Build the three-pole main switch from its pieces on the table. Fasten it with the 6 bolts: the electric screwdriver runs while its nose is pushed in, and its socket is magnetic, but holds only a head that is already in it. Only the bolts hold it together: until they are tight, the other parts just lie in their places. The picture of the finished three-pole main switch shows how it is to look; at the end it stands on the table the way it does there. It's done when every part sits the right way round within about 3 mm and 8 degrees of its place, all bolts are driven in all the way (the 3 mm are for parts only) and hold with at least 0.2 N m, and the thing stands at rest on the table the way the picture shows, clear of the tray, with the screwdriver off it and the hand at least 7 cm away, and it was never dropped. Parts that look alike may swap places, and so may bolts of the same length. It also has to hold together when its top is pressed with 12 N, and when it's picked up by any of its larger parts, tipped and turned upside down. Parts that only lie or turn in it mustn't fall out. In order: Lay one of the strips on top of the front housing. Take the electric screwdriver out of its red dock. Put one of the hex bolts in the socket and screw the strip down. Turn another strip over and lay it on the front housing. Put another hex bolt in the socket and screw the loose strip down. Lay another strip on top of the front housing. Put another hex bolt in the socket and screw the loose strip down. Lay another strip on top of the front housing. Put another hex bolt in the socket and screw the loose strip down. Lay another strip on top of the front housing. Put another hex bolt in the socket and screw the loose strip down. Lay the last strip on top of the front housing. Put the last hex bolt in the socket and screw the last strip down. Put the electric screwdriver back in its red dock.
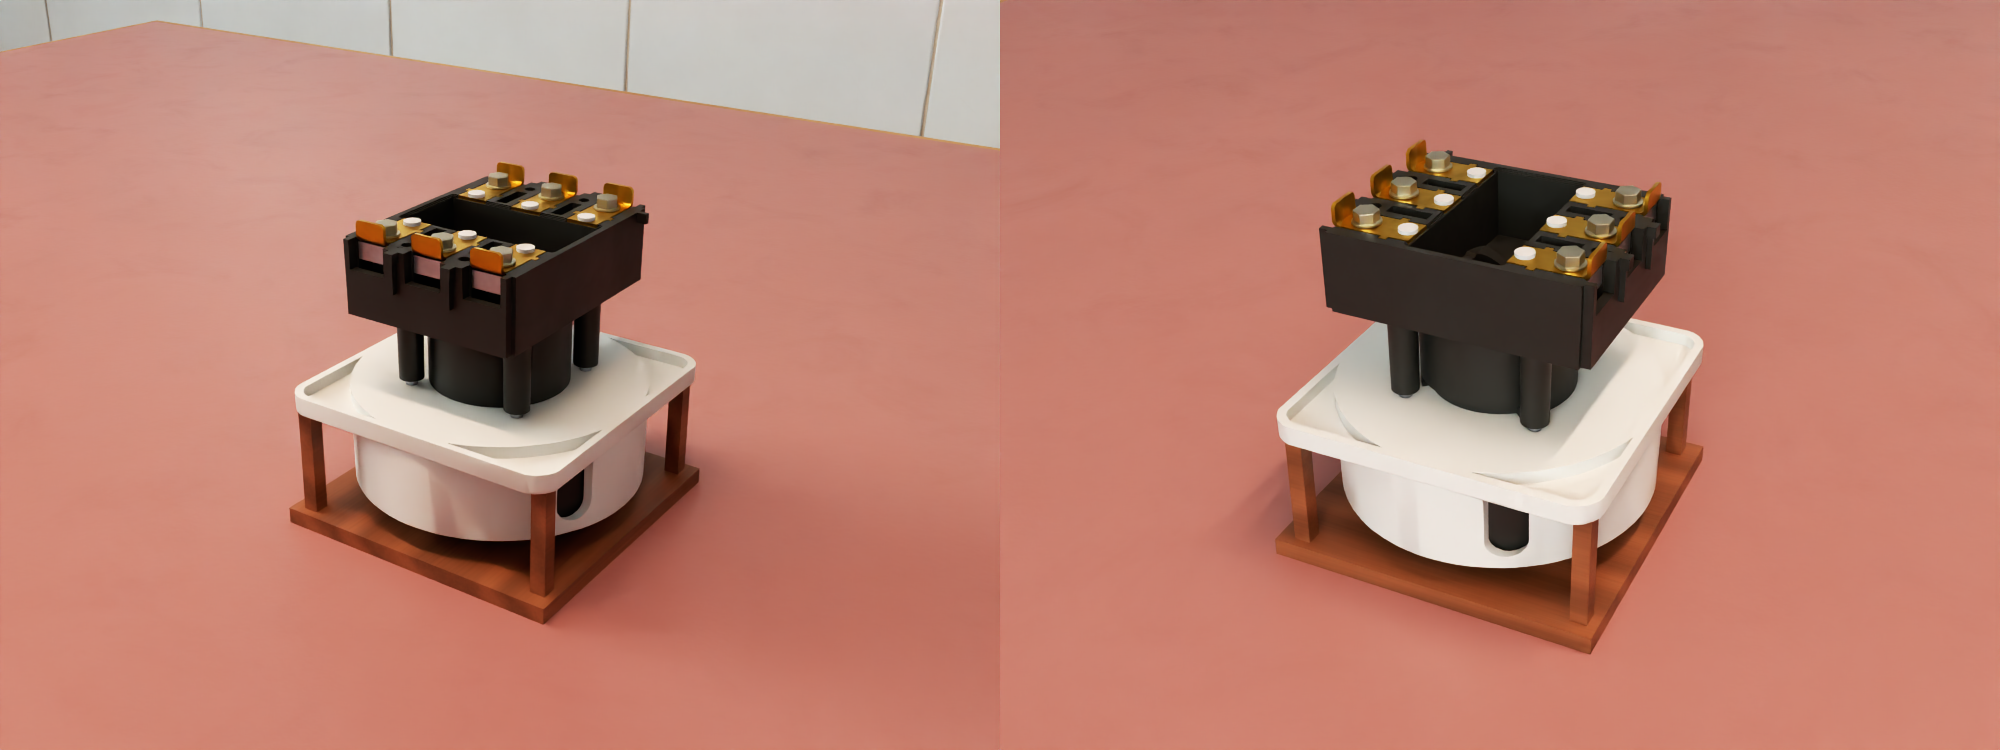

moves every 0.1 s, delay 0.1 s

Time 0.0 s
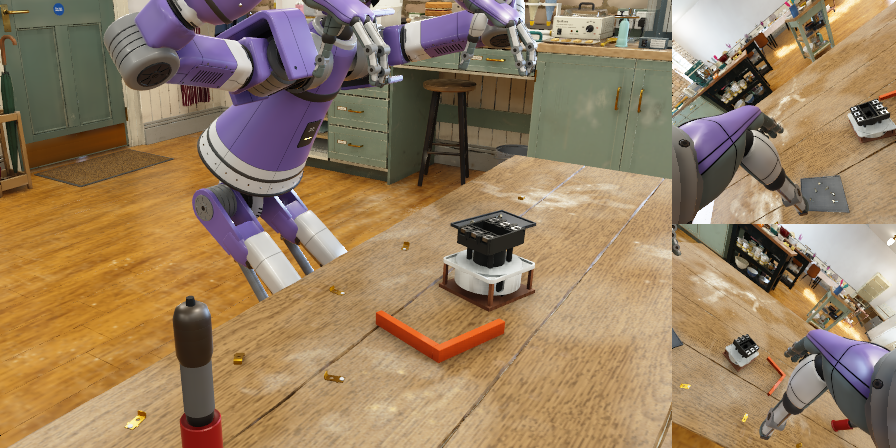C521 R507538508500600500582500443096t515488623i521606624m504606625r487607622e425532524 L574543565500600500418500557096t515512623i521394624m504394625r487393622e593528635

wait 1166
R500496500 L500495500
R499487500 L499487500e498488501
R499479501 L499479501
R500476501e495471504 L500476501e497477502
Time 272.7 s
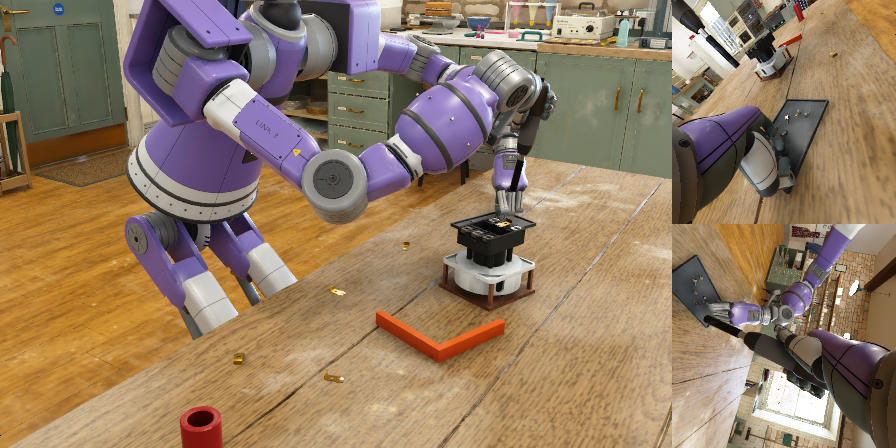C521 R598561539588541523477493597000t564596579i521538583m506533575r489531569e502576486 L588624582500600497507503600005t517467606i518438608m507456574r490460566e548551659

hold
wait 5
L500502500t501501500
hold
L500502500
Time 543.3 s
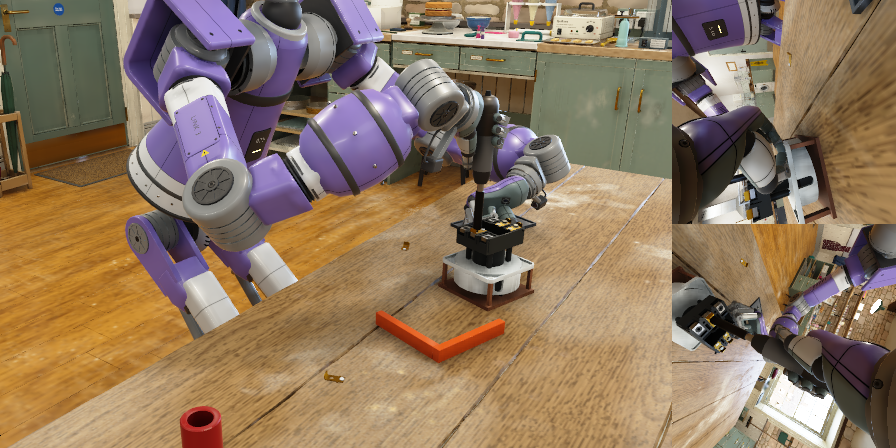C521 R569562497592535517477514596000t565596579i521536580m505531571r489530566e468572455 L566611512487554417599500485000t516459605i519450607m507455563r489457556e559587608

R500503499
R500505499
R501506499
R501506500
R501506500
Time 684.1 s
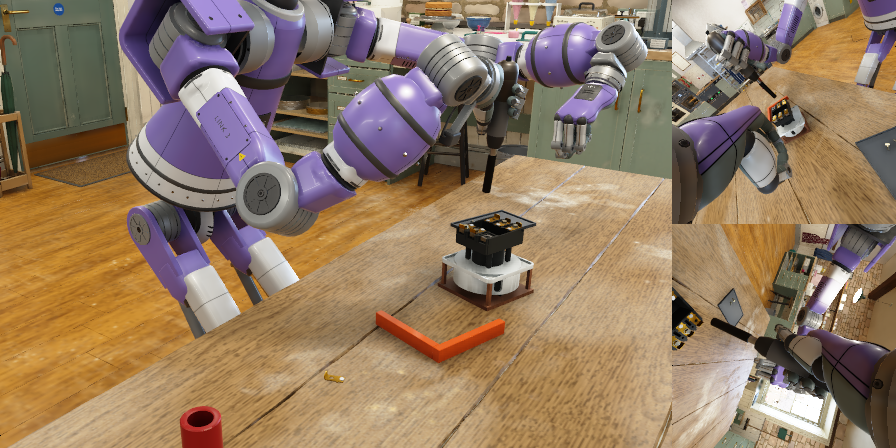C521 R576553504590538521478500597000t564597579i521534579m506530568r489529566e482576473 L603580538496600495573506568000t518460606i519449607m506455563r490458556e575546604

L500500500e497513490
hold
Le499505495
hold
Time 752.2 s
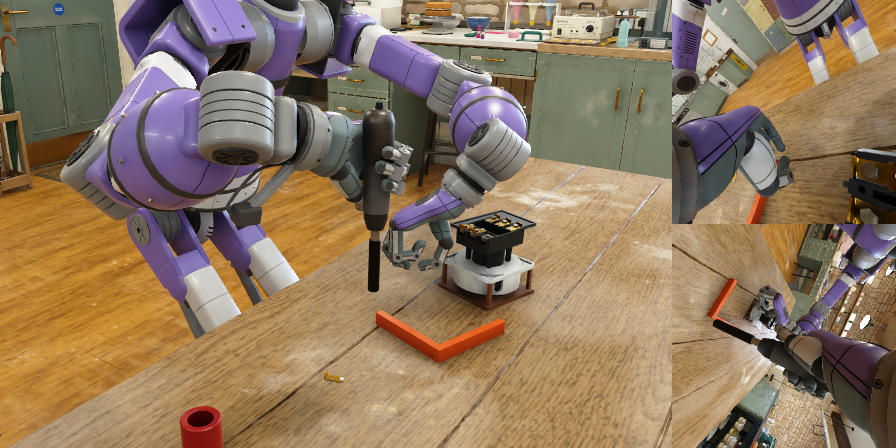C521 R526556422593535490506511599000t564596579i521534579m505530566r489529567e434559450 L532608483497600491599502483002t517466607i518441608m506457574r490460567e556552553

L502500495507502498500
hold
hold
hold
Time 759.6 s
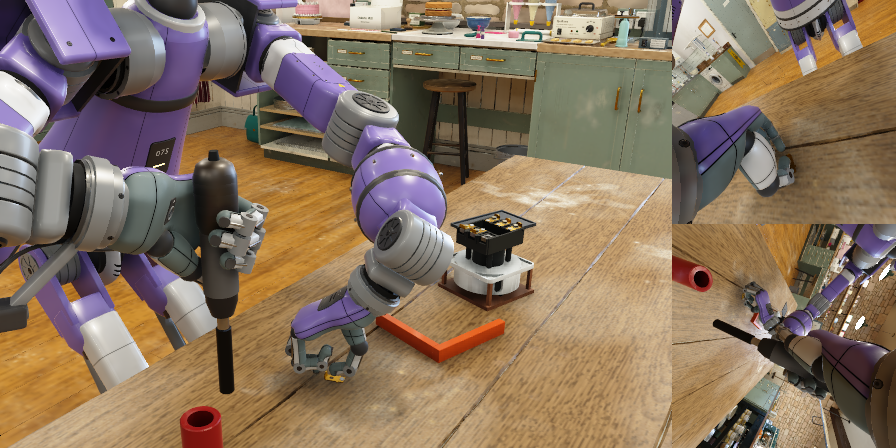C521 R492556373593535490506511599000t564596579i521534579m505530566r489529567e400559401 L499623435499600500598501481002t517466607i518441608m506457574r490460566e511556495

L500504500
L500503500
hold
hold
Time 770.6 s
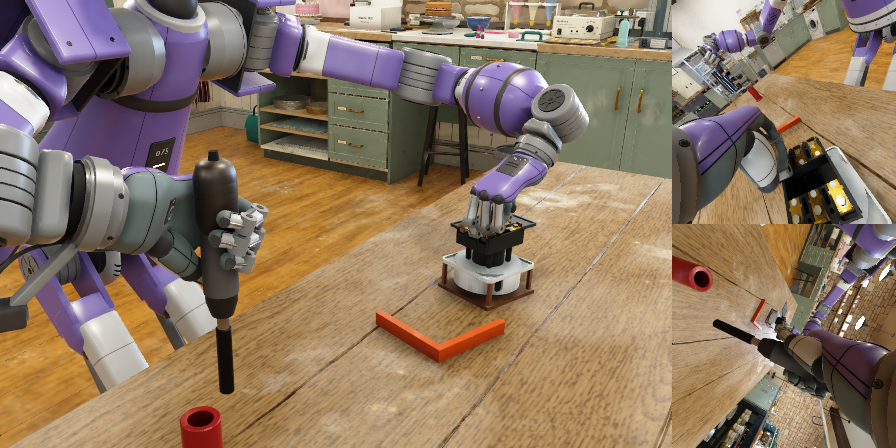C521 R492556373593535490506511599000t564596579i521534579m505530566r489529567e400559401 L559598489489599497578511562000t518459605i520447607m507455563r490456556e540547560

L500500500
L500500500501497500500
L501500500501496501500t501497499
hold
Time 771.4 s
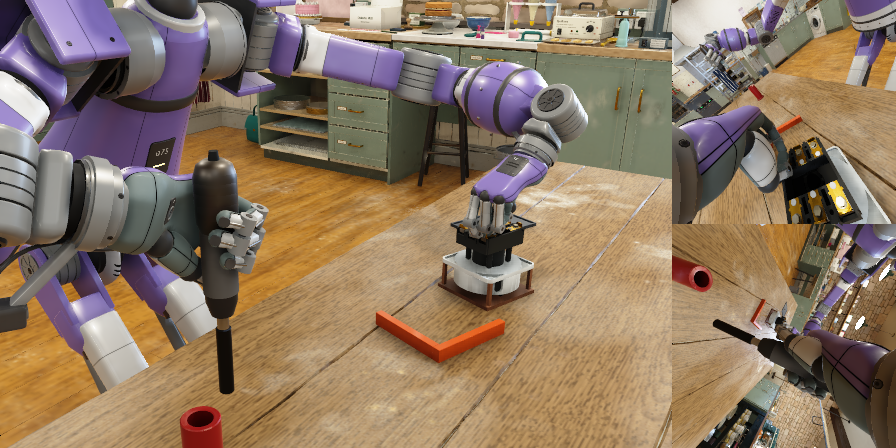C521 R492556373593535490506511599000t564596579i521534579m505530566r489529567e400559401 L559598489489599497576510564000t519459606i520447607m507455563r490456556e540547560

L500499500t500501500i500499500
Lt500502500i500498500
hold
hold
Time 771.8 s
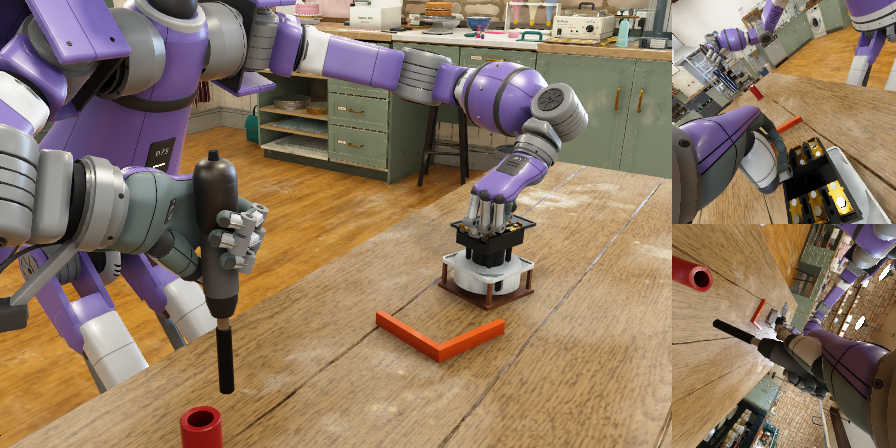C521 R492556373593535490506511599000t564596579i521534579m505530566r489529567e400559401 L559597489489599497576510564000t518460605i519445607m507455563r490456556e540547560

Lt500503500i500497500m500501504r500502504
Li499497500m500501506r500501505
Lt499503501m500500506r500501505
Lm500500506r500501505
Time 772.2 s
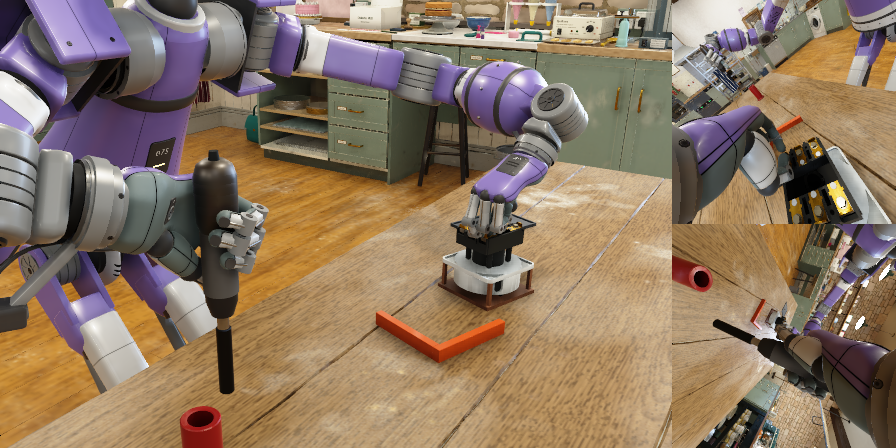C521 R492556373593535490506511599000t564596579i521534579m505530566r489529567e400559401 L559597489489599497576510564000t518463606i519442607m507456568r490458560e540547560

L500497500t500502500i500499500m500500505r500501505
L501491499t500502500m500501504r500501504
L502484498500500498500r500501502e502489500
L503482495501500496500
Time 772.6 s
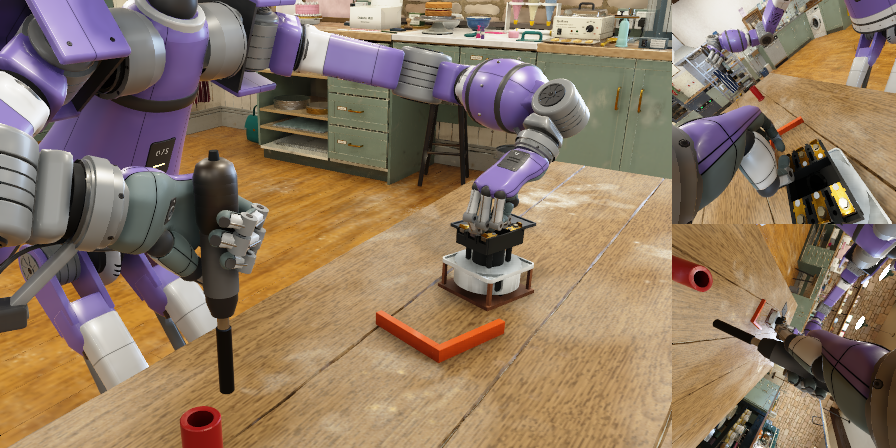C521 R492556373593535490506511599000t564596579i521534579m505530566r489529567e400559401 L559595489490599497576510564002t518465606i519441608m507457574r490459565e540546560

L503484495501500494500
L501491497501500494500
L500495499501499495500
hold
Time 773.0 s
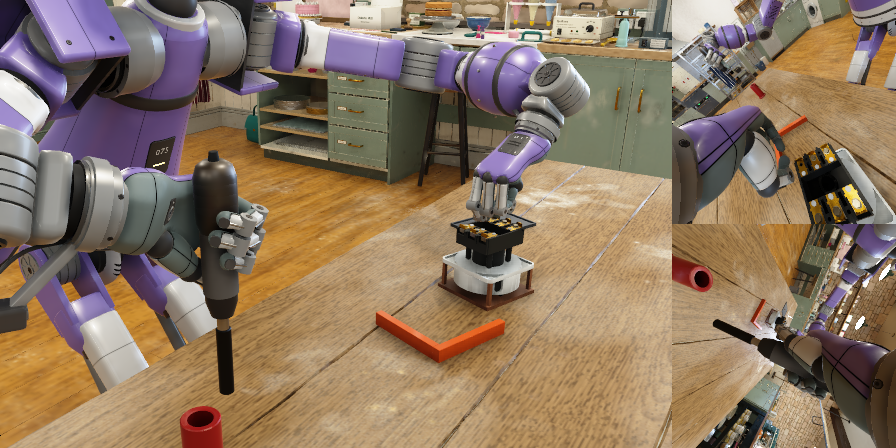C521 R492556373593535490506511599000t564596579i521534579m505530566r489529567e400559401 L561589487498600498577503564002t518466606i519441608m507457574r490460566e541542560

L500499500500500499500
hold
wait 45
B500501500
B500504500
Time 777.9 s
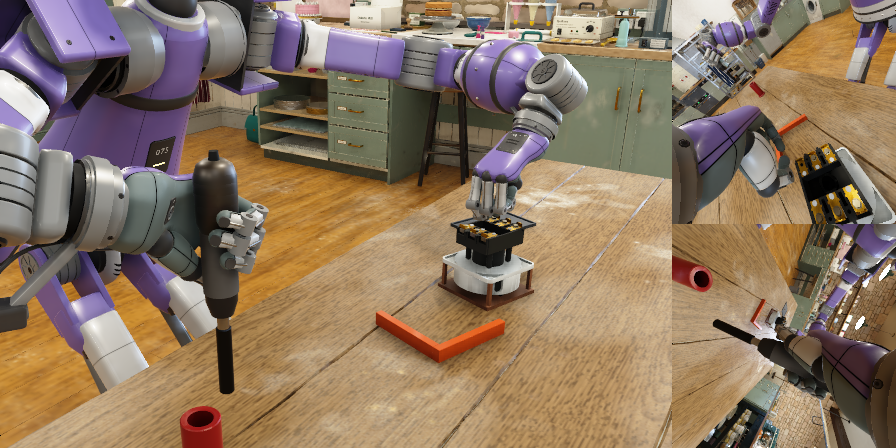C521 R492556373593535490506511599000t564596579i521534579m505530566r489529567e400559401 L561589487499600499577502564002t518466606i519441608m507457574r490460566e541541561

B500509500
B500514500
B500519500
B500523500
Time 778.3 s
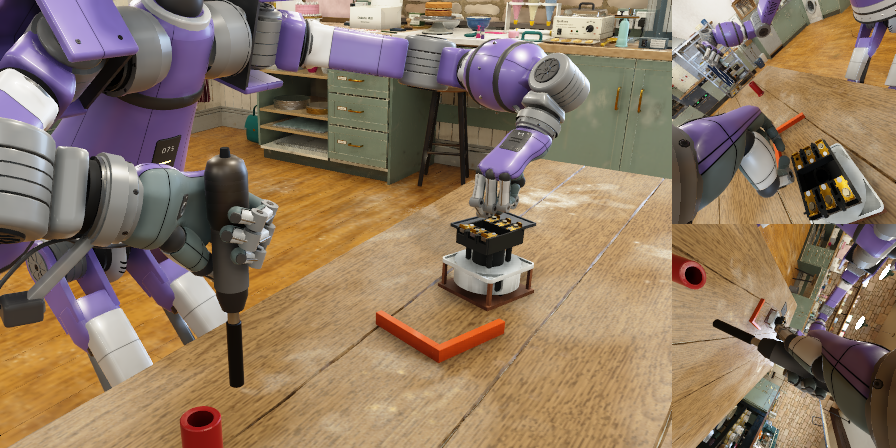C521 R494556377593535490506511599000t564596579i521534579m505530566r489529567e402559404 L563589491499600499577501564002t518466606i519441608m507457574r490460566e543541564

B501527500
B501530500
B500533500
B500535500
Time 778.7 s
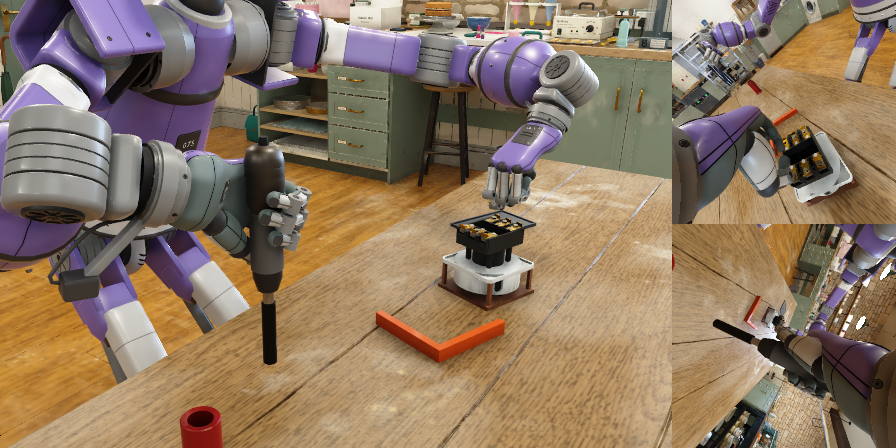C521 R501556386593535490506511599000t564596579i521534579m505530566r489529567e408559413 L570589500499600499577501564002t518466606i519441608m507457574r490460566e549541573

B500537501
B500538501
B501537500
B501537500
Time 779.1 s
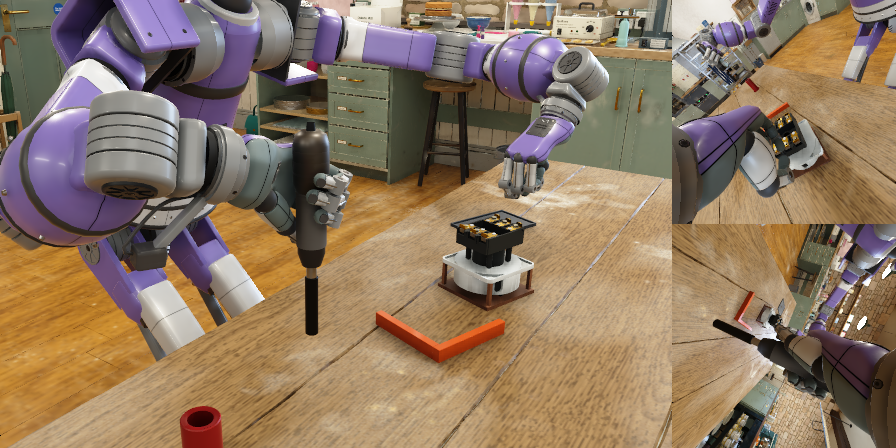C521 R510556400593535490506511599000t564596579i521534579m505530566r489529567e417559426 L579589514499600499576502564002t518466606i519441608m507457574r490460566e558541586

B500536500
B500535500
B500532500
B501529500
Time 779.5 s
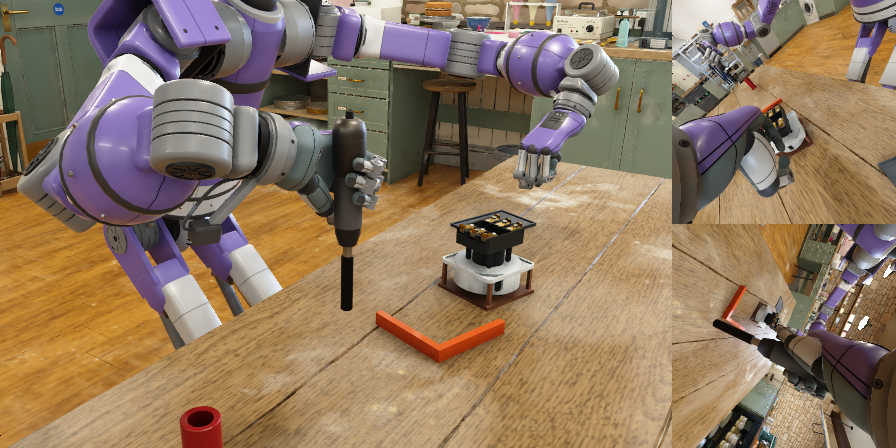C521 R519556412593535490506512599000t564596579i521534579m505530566r489529567e426559439 L588589527499600498576502564002t518466606i519441608m507457574r490460566e567541598

B501525500
B500521500
B500517500
B500512500
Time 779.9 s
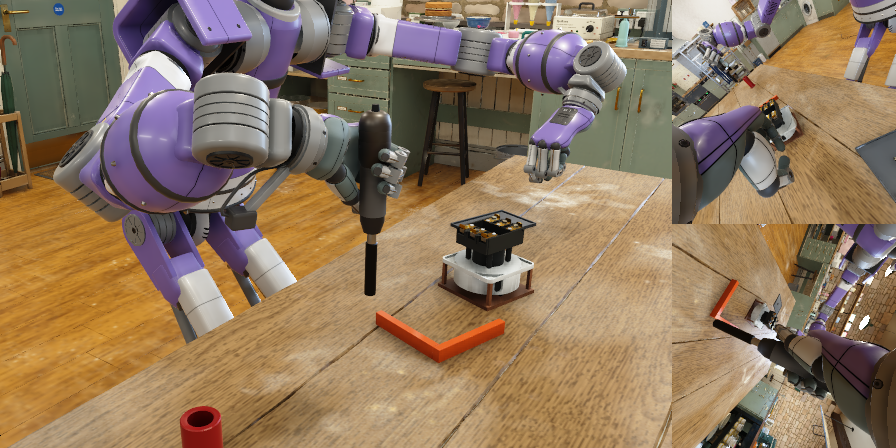C521 R525556421593535490506511599000t564596579i521534579m505530566r489529567e432559448 L594589535499600498576502564002t518466606i519441608m507457574r490460566e574541607

B500507500
hold
hold
hold
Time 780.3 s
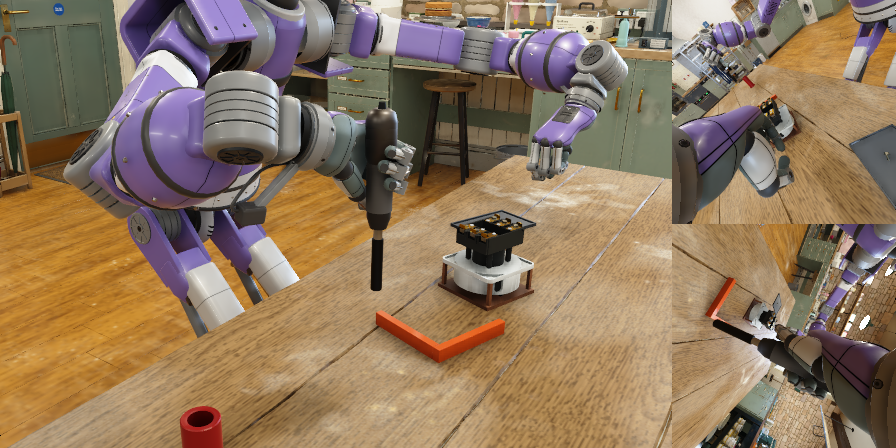C521 R527556423593535490506511599000t564596579i521534579m505530566r489529567e434559451 L595589537499600498576502564002t518466606i519441608m507457574r490460566e576541610

hold
hold
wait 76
Li500499500
R502496505 L501494500t500502500i499498500
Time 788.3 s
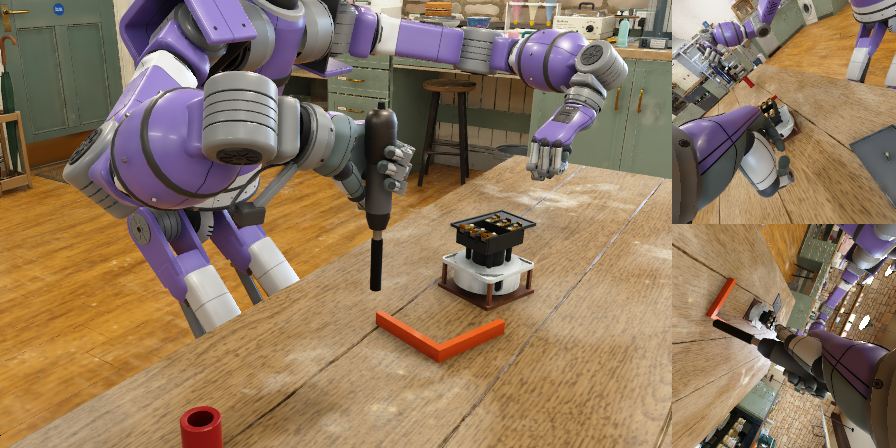C521 R527556423593535490506511599000t564596579i521534579m505530566r489529567e434559451 L595589537499600499576502564002t518466606i519441608m507457574r490460566e576541610

R506491511 L501484500500501500500
R513490522501498501500 L503478501500506500500
R520492534502497501500 L505480501500513500500
R526494543503496501500 L507483501500518500500
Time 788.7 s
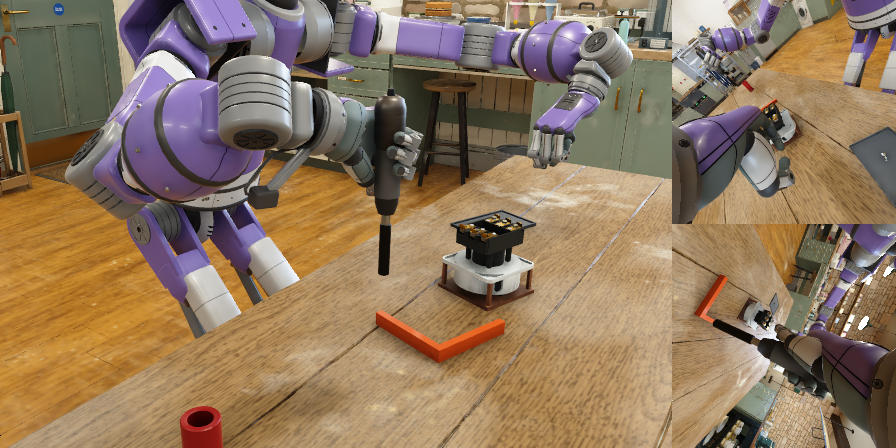C521 R530553430593536492504511599000t564596579i521534579m505530566r489529567e435559451 L596583537499600498580502560005t518467606i518439608m507457574r490460566e576539609

R527495545503496501500 L507487501500519500500
R527496545504496500500e514507502 L505490502500519500500
R527498545503496500500 L504493503501520500500
R527499545503495501500 L503495504501520500500
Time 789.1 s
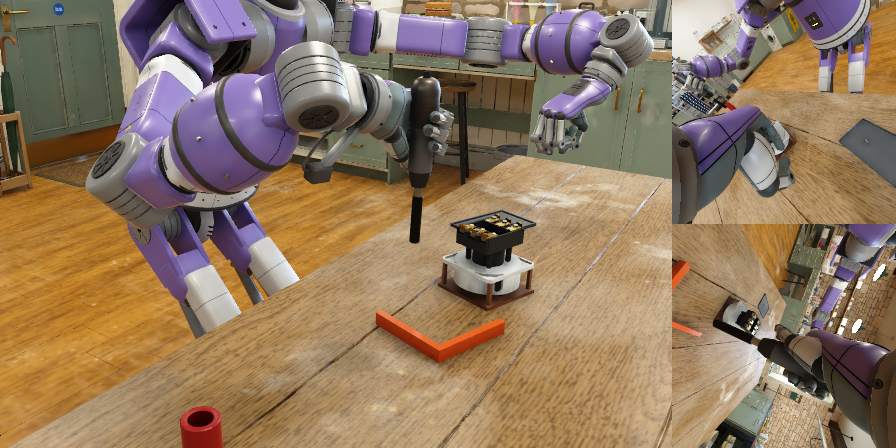C521 R542552449593536499499506600000t564596579i521534579m505530566r489529567e440563452 L599577538499600498594502535005t518467606i518439608m507457574r490460566e577536599

R527499546503495501500 L502498505501520500500
R526499545503496501500 L500500506500519500500e499491487
R526499545503496501500 L499502507500519500500e499488491
R526499545503496501500 L497504508500519499500e500488495
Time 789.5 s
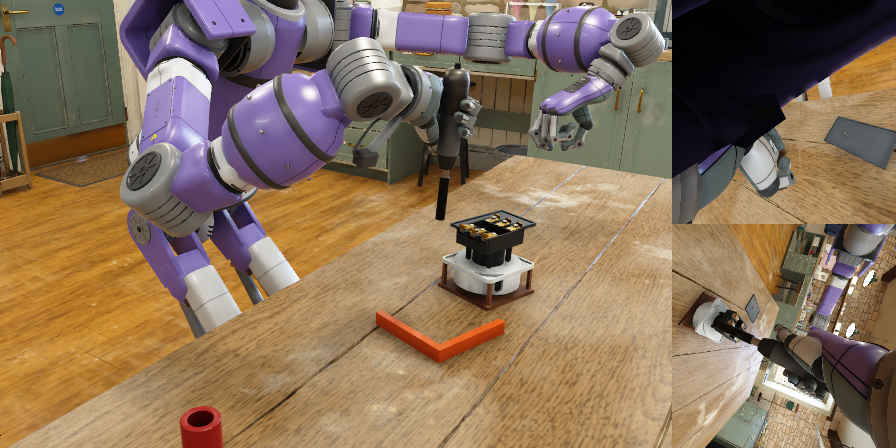C521 R553552468592538506493502600000t564596579i521534579m505530566r489529567e450566454 L599577540498600499600502507005t518467606i518439608m507457574r490460566e576533591

R526500545503496501500 L496507509501519499500e500490498
R526500545503496501500 L494509510500519500500e501491501
R527501546503496501500 L493511511500520500500e501494503
R526500545503496501500 L492512512500519500500e501494506
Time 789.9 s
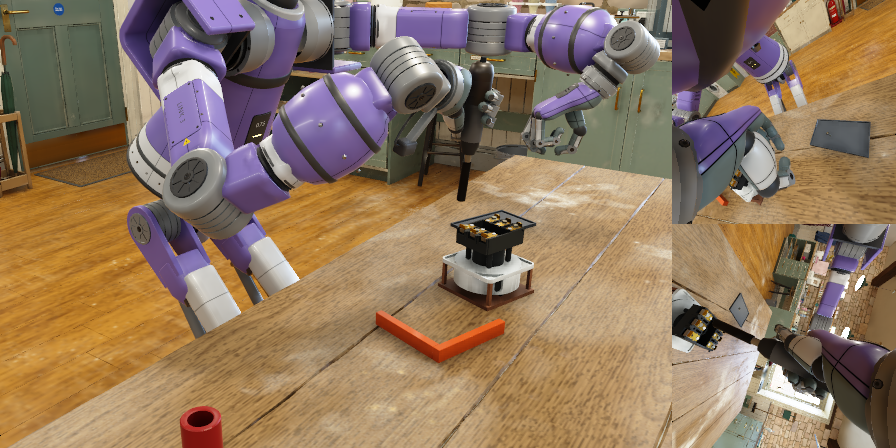C521 R564552488591538513487498599000t564596579i521534579m505530566r489529567e462569458 L597580544498600499598501478005t518467606i518439608m507457574r490460566e576529590

R526501545503496502500 L490515513501519500500e501495507
R526501544503496502500 L488517514501519500500
R525502542503495501500 L488518515500519500500
R519503533502496501500 L487520516500519501500
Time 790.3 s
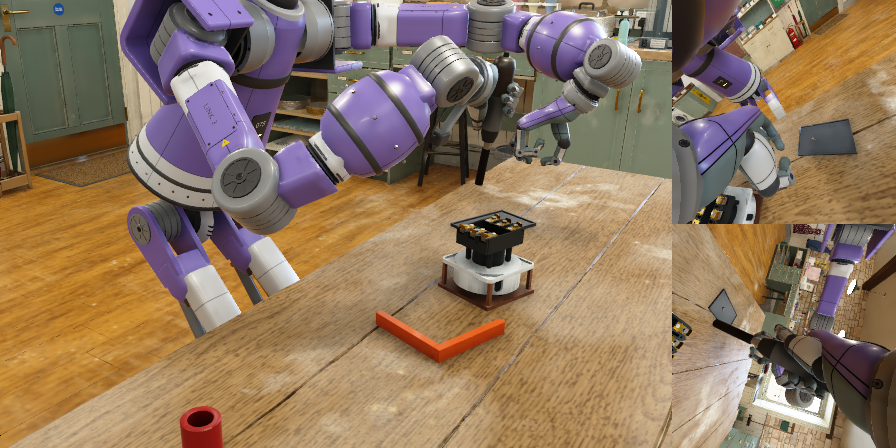C521 R576553508590539520481493598000t564596579i521534579m505530566r489529567e476570464 L592587550499600500587501451005t518467606i518439608m507457574r490460566e577527594

R513505523501498501500 L485521516500519501500
R507504512 L483523517500520500500e501504514
R502502504 L483525518500519500500
L483526519500519500500
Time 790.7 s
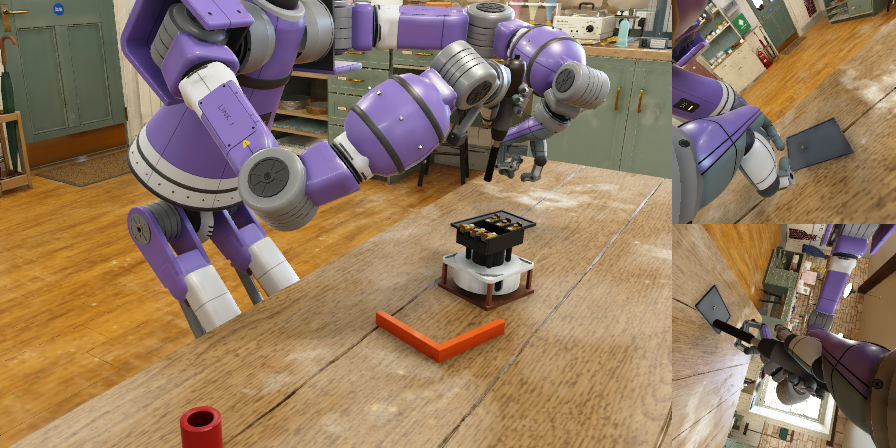C521 R581555517589539524478491597000t564596579i521534579m505530566r489529567e483571469 L586596557499600500569501428005t518467606i518439608m507457574r490460566e577530600

L483526519500519500500
L482527518501519500500
L482527516501517500500
L485525514500513501500e499507505
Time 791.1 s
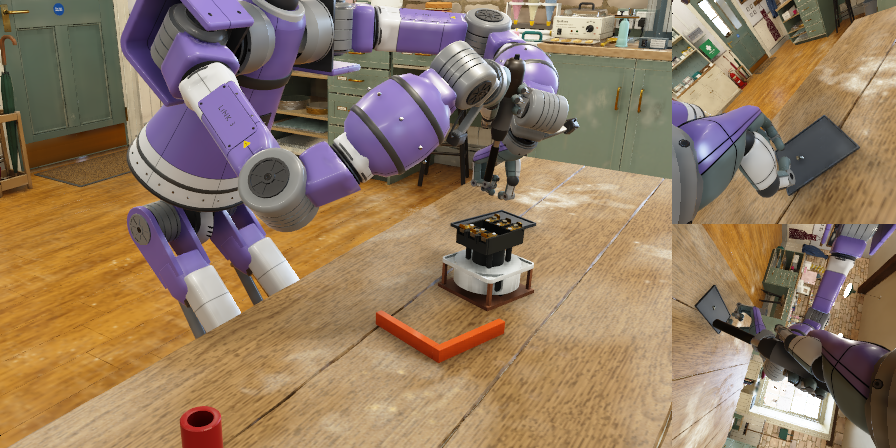C521 R580555517589539524478491597000t564596579i521534579m505530566r489529567e483572469 L578608564499600501547501412005t518467606i518439608m507457574r490460566e577533605

L491520509500508501500
L495513505
L497506502500501500500
hold
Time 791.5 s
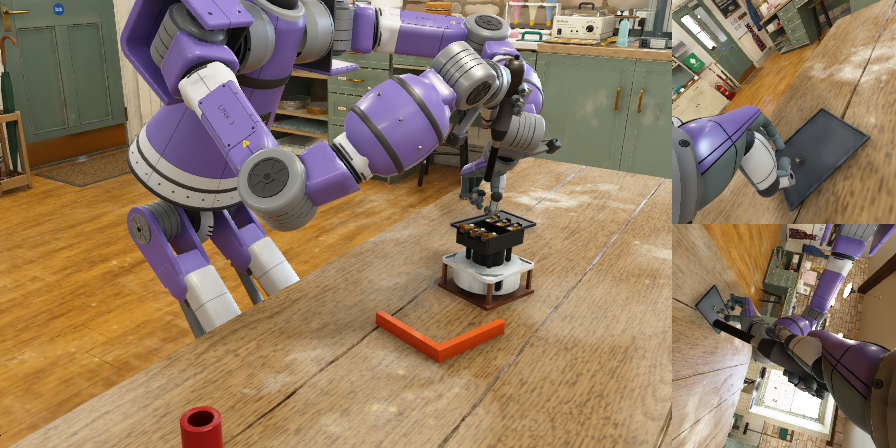C521 R580555517589539524478491597000t564596579i521534579m505530566r489529567e483571469 L575615568499600502538502407005t518467606i518439608m507457574r490460566e577536607

hold
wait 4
L502503500500499500500t500502500i500498500
L504508500500497500500
L506512501500496500500
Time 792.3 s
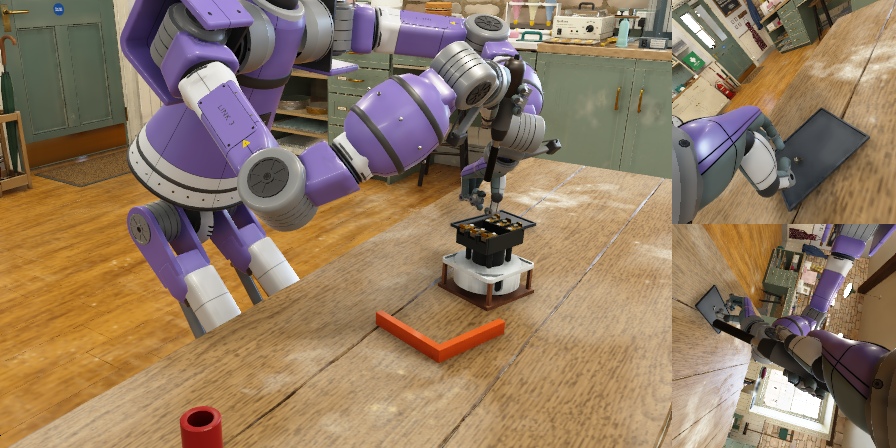C521 R580555517589539524478491597000t564596579i521534579m505530566r489529567e483571469 L575616568499600501539502408006t518468606i518438608m507457574r490460566e577537607

L506514501500496499500
L504514501500496499500
L502512501
L501509501
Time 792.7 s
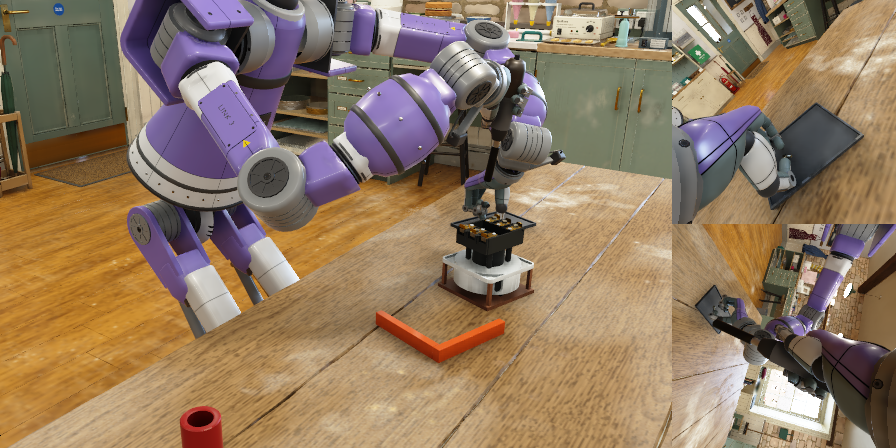C521 R580555517589539524478491597000t564596579i521534579m505530566r489529567e483571469 L577622568499600501544502410008t518469606i518437608m507457574r490460566e576540606

L500506500
L500503500
L500502500
hold
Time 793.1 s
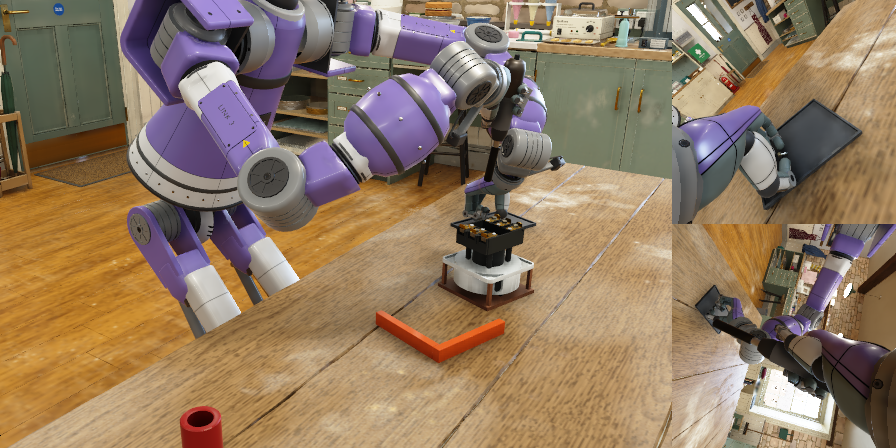C521 R580555517589539524478491597000t564596579i521534579m505530566r489529567e483571469 L577624568499600501544501410008t518469606i518437608m507457574r490460566e576541605

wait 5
L500502500t500501501i499499501
hold
L500503500500500501500
hold
Lt500497500i500502500
Lt500498499i500502499
Lt501495498i501504498m500500497r500500497
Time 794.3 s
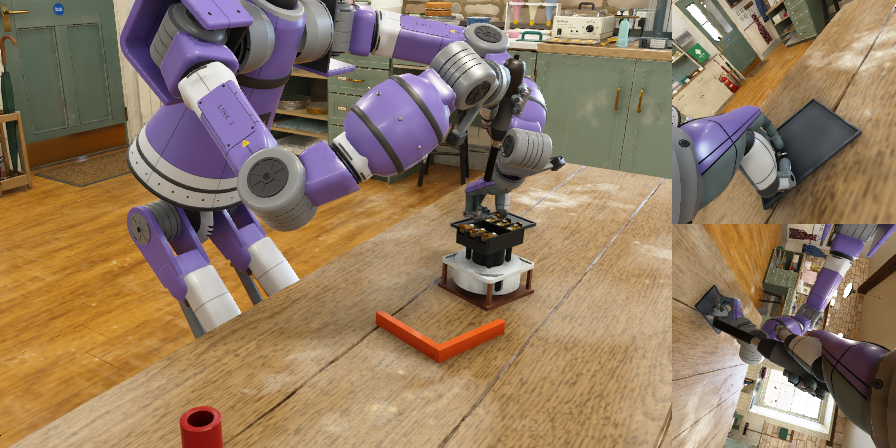C521 R580555517589539524478491597000t564596579i521534579m505530566r489529567e483571469 L578624568499600501544501410007t517469606i518437607m507457574r490460566e576541606

Lt501495498i501504498
Lm500500497r500500497
Li500502500m500500497r500500497
Lt500499500i500502501m500500497
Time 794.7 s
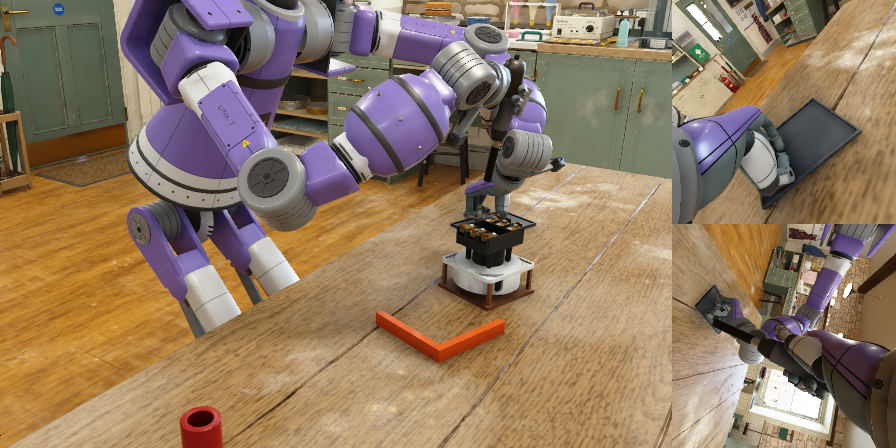C521 R580555517589539524478491597000t564596579i521534579m505530566r489529567e483571469 L578625568499600501544501410000t518463604i519441605m507457571r490460563e576542605

Lt500499500m500500497r500500497
Lt500498500i500502501m500500497r500499497
Lt500498500i500502500m500500497
Lt500498500i500502500m500500497r500499498
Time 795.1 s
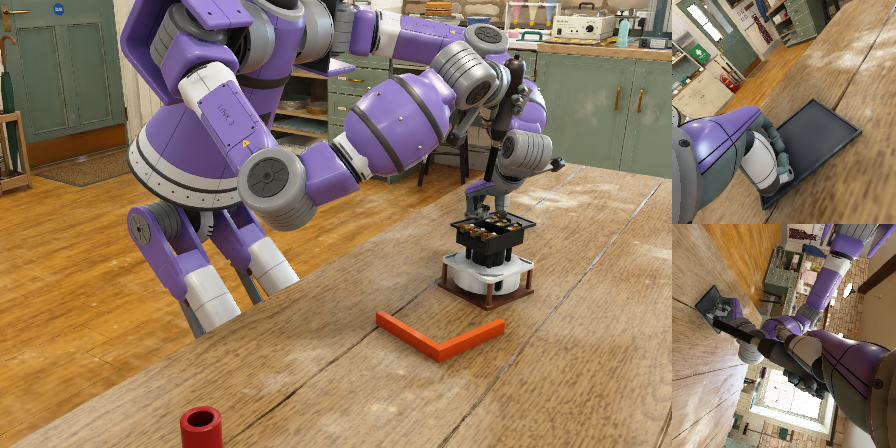C521 R580554517589539524478491597000t564596579i521534579m505530566r489529567e483571469 L577625569499600501544502410000t518462604i519443605m507457567r490459559e576542605

Lt500498500i500502500m500499498r500499498
Lm500499498
Lt500498499i500502500m500499499r500499499
Li500503500m500499499
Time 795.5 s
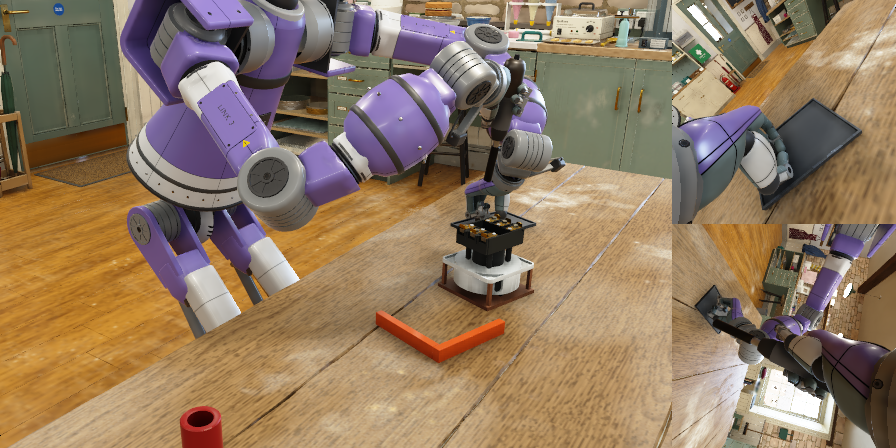C521 R580555517589539524478491597000t564596579i521534579m505530566r489529567e483571469 L578625569499600501544502410000t518460604i519445605m507456564r490458556e576542605

Lt500493496i501508497m500500501r500500501
Lt502486492i503514492
Lt502484490i503515490
Lt502483490i503516490m500499499r500499499
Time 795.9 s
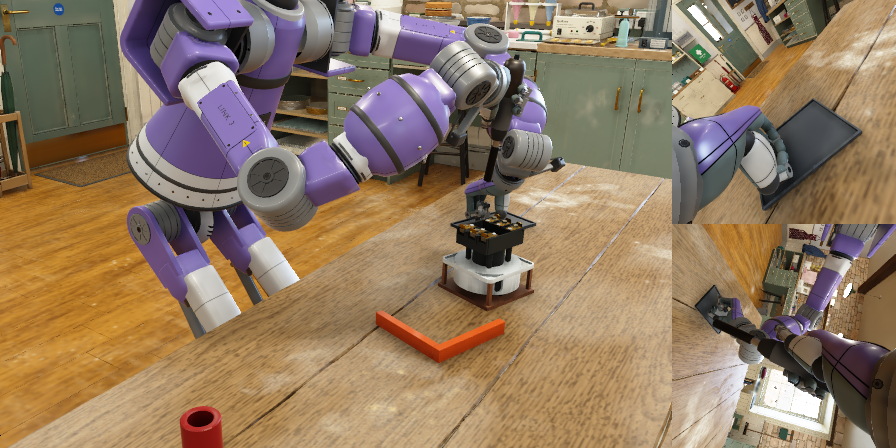C521 R580555517589539524478491597000t564596579i521534579m505530566r489529567e483571469 L577625569499600501544502410000t518459604i519445606m507456564r490458557e576542605

hold
hold
Li503517489
hold
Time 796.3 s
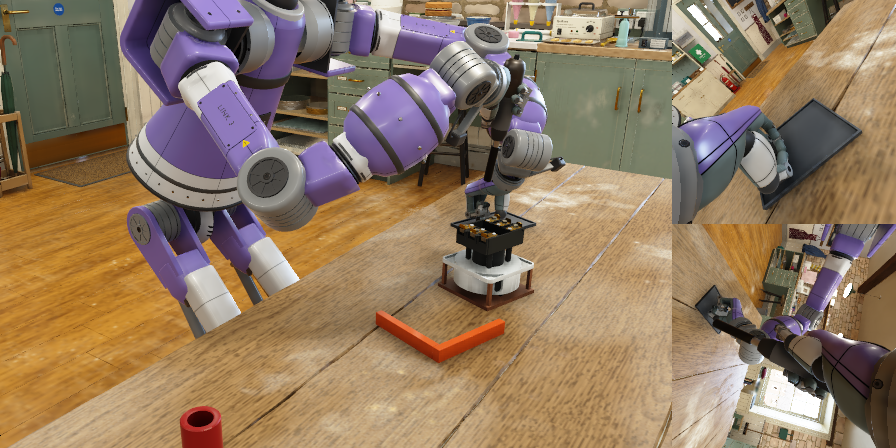C521 R580555517589539524478491597000t564596579i521534579m505530566r489529567e483571469 L577624568499600501544502410000t518459605i519445606m507455563r490457556e576542605

L500500500
L500497500
L500494500
L500493500t503483488
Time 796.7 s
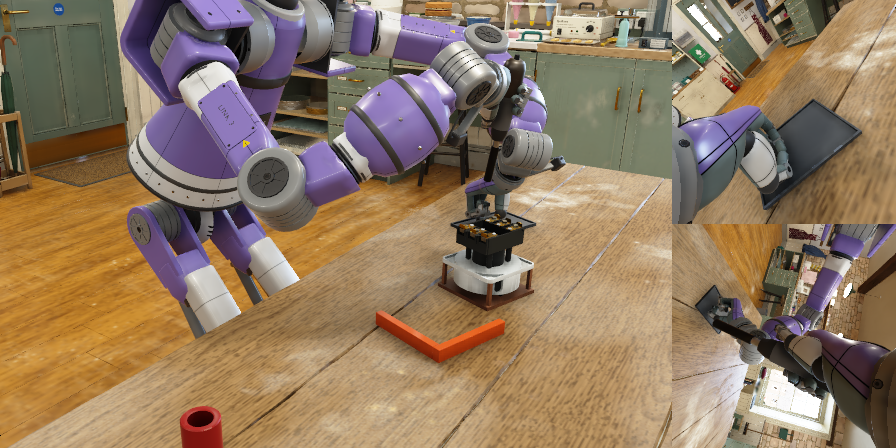C521 R580555517589539524478491597000t564596579i521534579m505530566r489529567e483571469 L578624568499600501544502410000t518459605i519446607m507455563r490457556e576541606

L500495500
L500498500
hold
hold
